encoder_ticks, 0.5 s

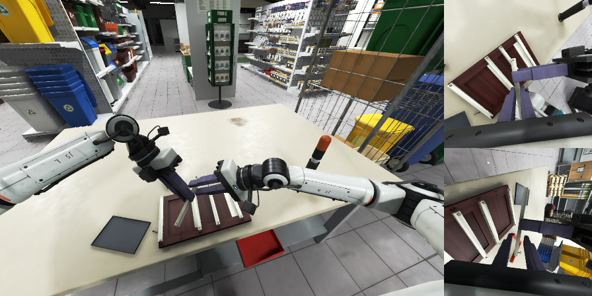R joints 46 52 -64 121 -119 34 -87, 473 -26 123, 43 75 -50, 25 43 87, 30. L joints 77 26 -75 87 -76 83 28, 441 3 129, -25 -44 -86, -44 -74 50, 12. Torso joints 309. Base. Head -16 38. Camera 153 -24 531, 76 -22 -61, -27 -96 0
2576,2642,1325,3426,696,2439,1053,30,2927,2343,1191,3033,1184,2995,2370,12,309,0,0,2048,1867,2480

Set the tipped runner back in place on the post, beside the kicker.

2578,2690,1334,3459,731,2432,1040,30,2926,2344,1191,3033,1184,2995,2368,0,309,0,0,2048,1868,2480
